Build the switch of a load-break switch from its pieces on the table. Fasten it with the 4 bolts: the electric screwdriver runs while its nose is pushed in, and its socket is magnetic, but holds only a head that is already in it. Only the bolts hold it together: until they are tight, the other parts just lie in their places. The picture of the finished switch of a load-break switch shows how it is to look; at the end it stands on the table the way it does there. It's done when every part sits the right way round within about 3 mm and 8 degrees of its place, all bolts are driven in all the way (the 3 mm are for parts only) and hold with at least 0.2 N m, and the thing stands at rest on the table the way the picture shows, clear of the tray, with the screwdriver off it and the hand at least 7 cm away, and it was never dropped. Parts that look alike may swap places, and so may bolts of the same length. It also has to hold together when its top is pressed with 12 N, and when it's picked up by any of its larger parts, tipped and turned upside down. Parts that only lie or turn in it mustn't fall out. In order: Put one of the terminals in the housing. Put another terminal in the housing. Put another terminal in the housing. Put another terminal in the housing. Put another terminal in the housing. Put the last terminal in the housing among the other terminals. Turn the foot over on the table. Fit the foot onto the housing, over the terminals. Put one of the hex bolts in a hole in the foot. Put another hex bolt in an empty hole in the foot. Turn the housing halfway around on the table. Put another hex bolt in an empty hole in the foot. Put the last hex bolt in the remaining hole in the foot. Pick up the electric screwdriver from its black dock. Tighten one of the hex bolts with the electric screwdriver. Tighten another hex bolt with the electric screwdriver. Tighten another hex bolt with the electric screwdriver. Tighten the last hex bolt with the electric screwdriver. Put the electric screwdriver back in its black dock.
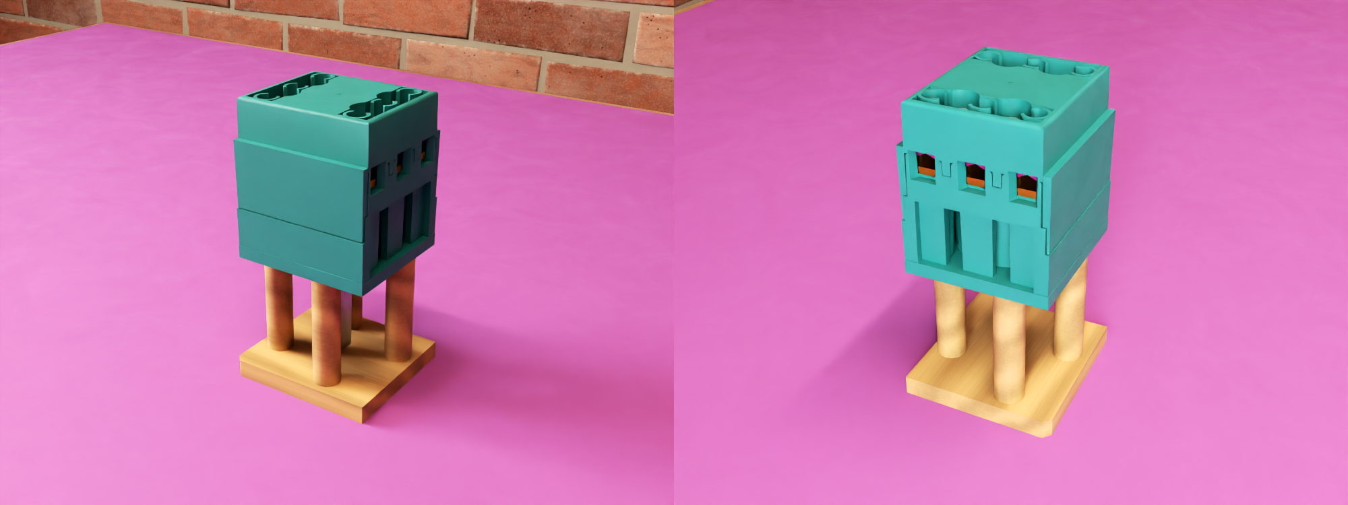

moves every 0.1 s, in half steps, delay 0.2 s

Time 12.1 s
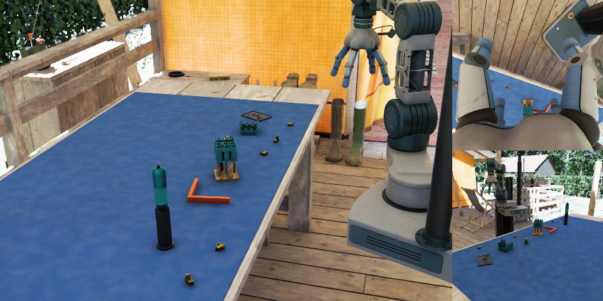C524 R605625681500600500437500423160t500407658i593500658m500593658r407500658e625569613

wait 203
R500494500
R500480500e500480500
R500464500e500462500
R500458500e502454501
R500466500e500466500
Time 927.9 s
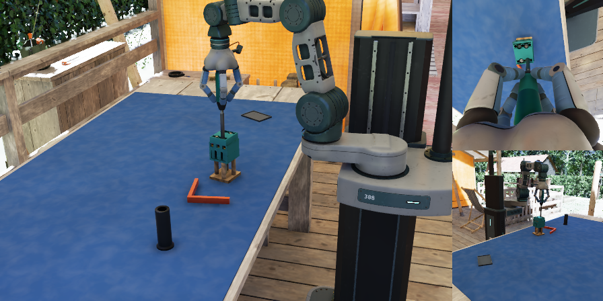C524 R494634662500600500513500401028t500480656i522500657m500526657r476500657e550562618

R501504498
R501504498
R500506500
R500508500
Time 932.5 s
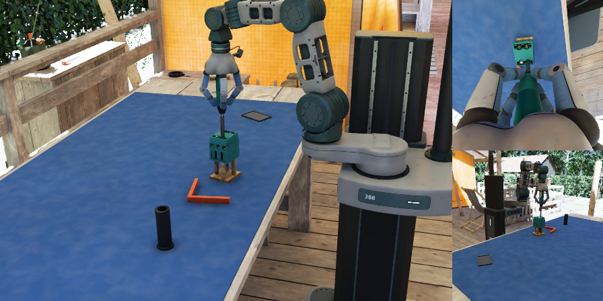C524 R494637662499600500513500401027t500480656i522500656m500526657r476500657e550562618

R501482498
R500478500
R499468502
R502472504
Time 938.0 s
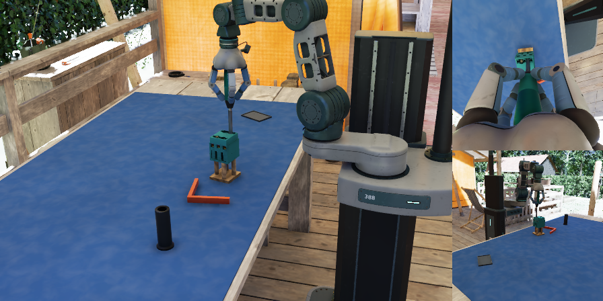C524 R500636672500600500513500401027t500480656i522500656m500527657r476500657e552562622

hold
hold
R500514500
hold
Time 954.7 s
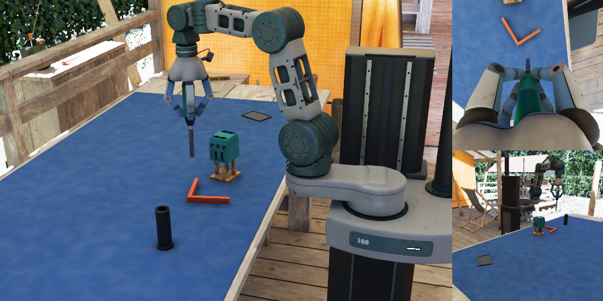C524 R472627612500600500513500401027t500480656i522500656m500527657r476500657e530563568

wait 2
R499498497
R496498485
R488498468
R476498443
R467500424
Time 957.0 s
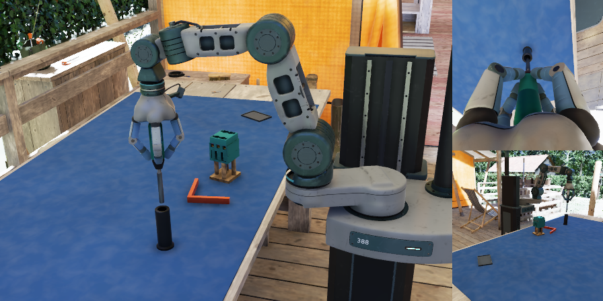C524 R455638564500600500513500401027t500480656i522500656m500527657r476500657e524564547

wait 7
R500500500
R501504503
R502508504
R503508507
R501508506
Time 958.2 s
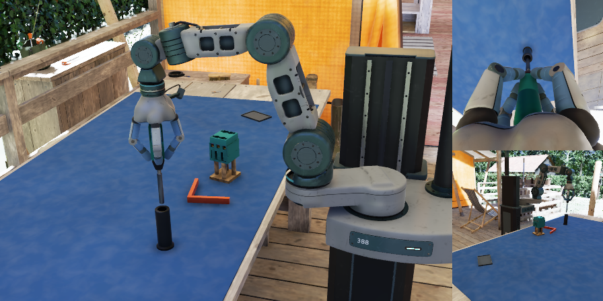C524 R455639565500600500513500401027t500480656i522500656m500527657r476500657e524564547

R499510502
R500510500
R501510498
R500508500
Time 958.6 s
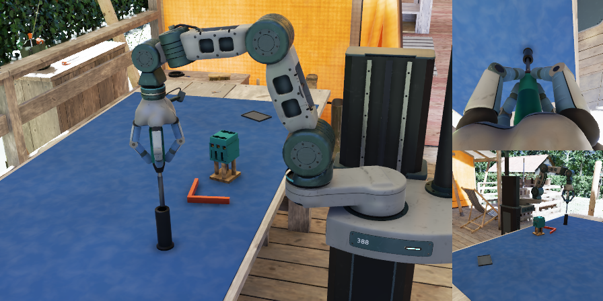C524 R455641565500600500513500401027t500480656i522500656m500527657r476500657e524564547

R501508498
R501508498
R501508498
R500506500
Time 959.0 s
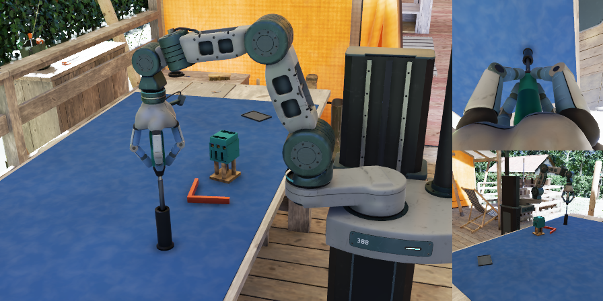C524 R455643565500600500513500401027t500480656i522500656m500527657r476500657e524564547

hold
hold
hold
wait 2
R502512501
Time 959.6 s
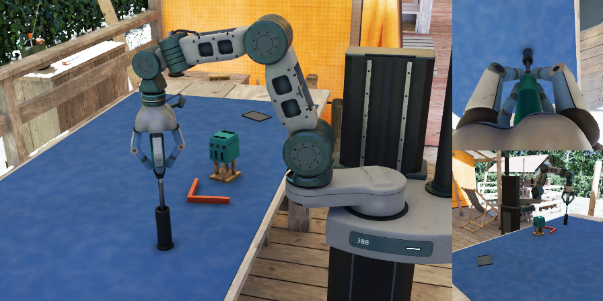C524 R455645565500600500513500401027t500480656i522500656m500527657r476500657e523564547

R502532501
R503548499
R502556497
R502558497
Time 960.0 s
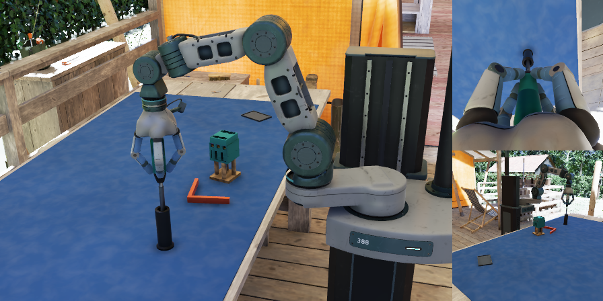C524 R455649565500600500513500401027t500480656i522500656m500527657r476500657e522564548

R500558500
R500552500
R499544497
R499532497
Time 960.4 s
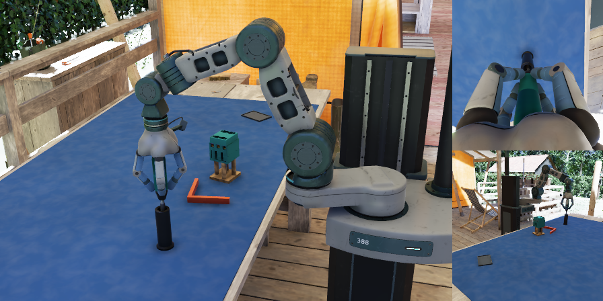C524 R455662565500600500513500401027t500480656i522500656m500527657r476500657e519566548

R498520499
R500512500
R503510499
R503506499
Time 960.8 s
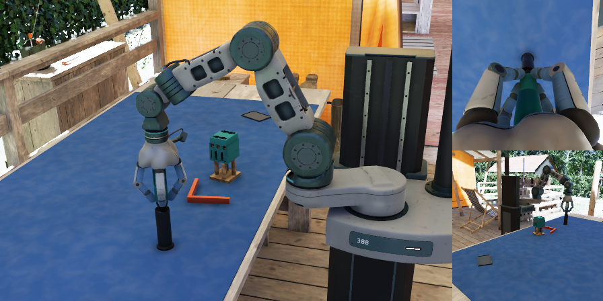C524 R455669565500600500513500401027t500480656i522500656m500527657r476500657e516568549

hold
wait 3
R503502499t500520488i467500479m500465479r534500479
Rt500508496i487500494m500486494r514500494
Rt500499500i501500500m500501500r499500500
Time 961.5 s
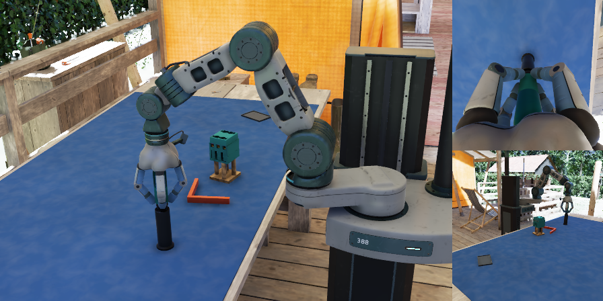C524 R455670565499600500513500401027t500480656i522500656m500527657r476500657e515568549

Rt500497500i503500500m500503500r497500500
Rt500496500i505500500m500504500r496500500
Rt500482501i517500500m500515500r485500500
Rt500481501i517500500m500514500r482500499
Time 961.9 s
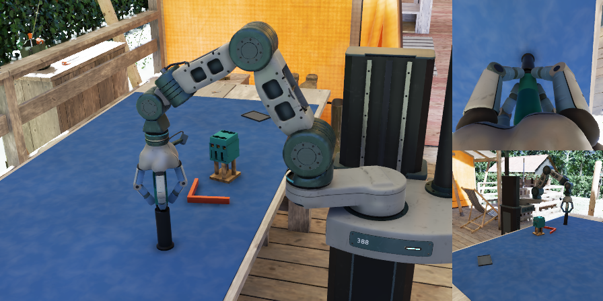C524 R455670565500600500513500401032t500477656i524500657m500529658r473500658e515568549

Rt500486501m500509500r488500500
Ri506500500r496500500
Rr501500500
hold
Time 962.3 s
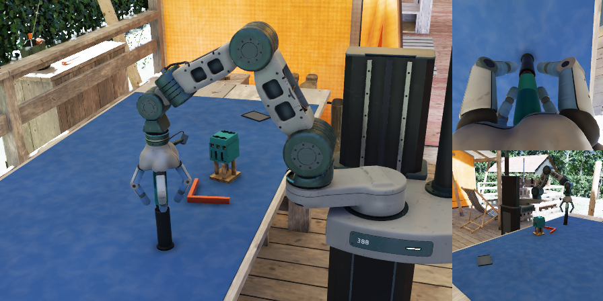C524 R455670565500600500513500401063t500459657i539500657m500542658r457500657e515568549

hold
Rr501500500
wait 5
R500496500
R500478500
R499456502
R499432502
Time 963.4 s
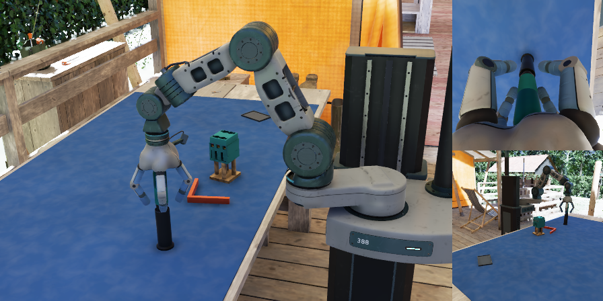C524 R455670565500600500513500401064t500458657i541500657m500542658r458500657e515568549

R500418500
R503410499
R503410499
R503418499
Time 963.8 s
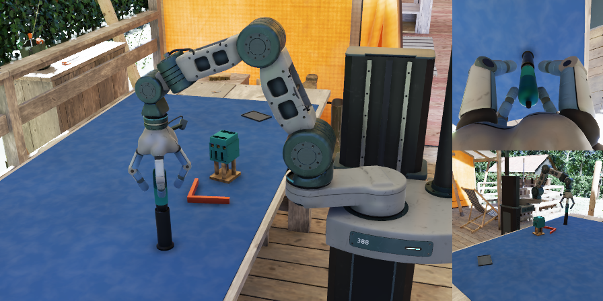C524 R455657565499600500513500401064t500458657i541500657m500542658r458500657e520565548

R501430498
R498448499
R496464499
R497482501
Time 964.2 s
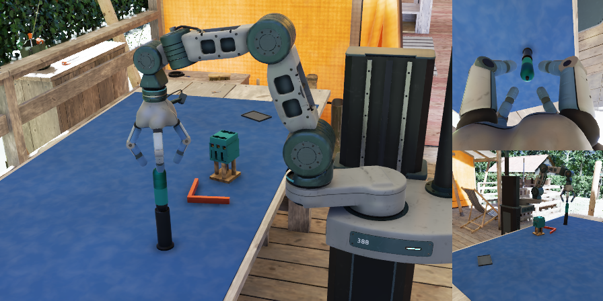C524 R456640565499600500513500401064t500458657i541500657m500542658r458500657e525563547

hold
hold
hold
hold
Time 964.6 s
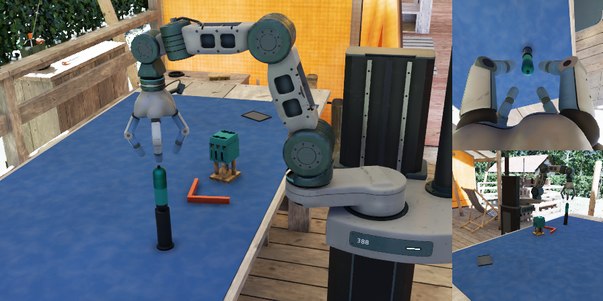C524 R455635565500600500513500401064t500458657i541500657m500542658r458500657e525563547

hold
hold
hold
hold
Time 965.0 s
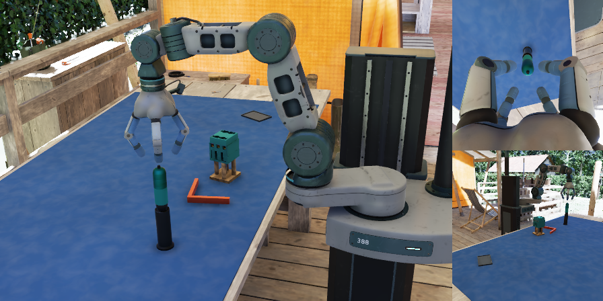C524 R455635565500600500513500401064t500458657i541500657m500542658r458500657e525563547

hold
hold
hold
hold
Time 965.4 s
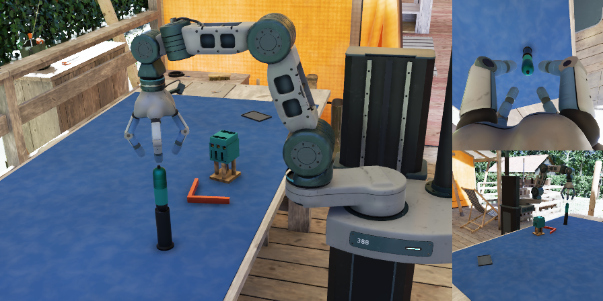C524 R455635565500600500513500401064t500458657i541500657m500542658r458500657e525563547

done
